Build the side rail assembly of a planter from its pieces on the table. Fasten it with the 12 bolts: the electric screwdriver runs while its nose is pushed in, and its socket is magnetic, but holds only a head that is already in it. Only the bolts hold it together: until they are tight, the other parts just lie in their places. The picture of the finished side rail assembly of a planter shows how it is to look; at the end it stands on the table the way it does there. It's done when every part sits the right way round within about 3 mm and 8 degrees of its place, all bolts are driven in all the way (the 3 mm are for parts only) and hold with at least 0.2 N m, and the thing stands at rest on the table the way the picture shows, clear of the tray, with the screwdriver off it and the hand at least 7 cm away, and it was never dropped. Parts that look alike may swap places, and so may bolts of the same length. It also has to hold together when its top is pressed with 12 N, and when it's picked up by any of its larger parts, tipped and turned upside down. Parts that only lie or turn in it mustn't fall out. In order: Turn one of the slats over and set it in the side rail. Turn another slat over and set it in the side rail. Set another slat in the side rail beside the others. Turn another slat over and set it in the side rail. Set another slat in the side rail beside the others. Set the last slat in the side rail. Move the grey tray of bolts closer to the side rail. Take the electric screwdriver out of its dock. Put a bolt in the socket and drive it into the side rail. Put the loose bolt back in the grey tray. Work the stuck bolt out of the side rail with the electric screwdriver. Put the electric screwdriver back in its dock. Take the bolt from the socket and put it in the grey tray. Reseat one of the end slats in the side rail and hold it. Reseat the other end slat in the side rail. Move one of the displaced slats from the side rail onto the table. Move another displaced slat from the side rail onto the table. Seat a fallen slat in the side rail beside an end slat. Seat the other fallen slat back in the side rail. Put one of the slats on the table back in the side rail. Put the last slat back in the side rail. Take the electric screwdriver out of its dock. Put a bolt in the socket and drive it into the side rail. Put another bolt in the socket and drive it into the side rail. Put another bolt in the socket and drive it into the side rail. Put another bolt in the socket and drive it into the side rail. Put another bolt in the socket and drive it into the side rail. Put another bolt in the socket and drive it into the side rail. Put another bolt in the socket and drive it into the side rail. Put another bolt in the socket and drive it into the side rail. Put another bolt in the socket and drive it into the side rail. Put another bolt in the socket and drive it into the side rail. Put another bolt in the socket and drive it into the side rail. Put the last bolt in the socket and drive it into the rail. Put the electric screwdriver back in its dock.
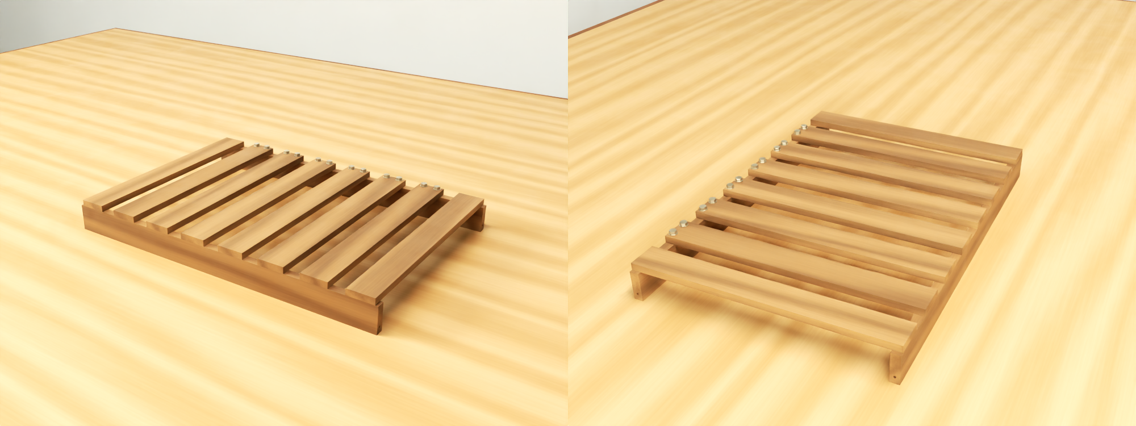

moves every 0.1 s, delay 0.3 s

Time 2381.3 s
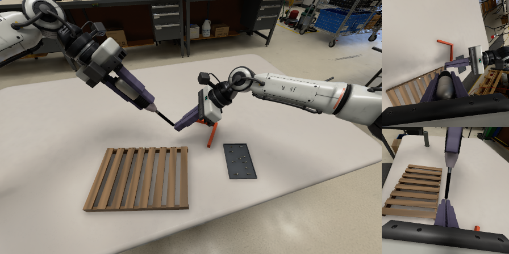C547 R490603342429571501503502600002e593544294 L469575341559580498580441488036e386533282 E501548

L499500501518524499500
L499499501518525499500
L499499501519524500500
L500499501519524500500
R500500499 L499499501515520500500
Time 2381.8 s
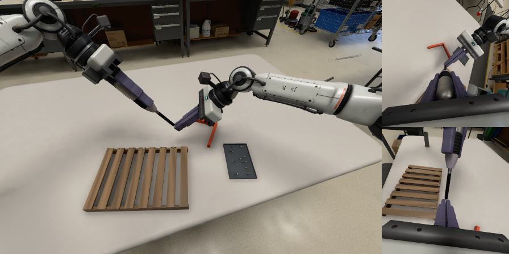C547 R489603342429570501503502600002e593544294 L469575341559580498566450444036e387536282 E501548

L500499501510513499500
R500500500 L500499500503504499500
L501498500497494500500
L501498500495491500500
L500499500
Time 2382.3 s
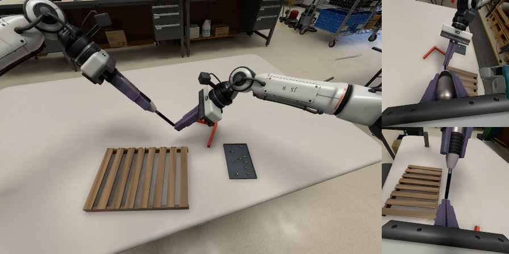C547 R490603342429571501503502600001e593544293 L468576341559581497532474409036e387538283 E501548

hold
hold
hold
hold
hold
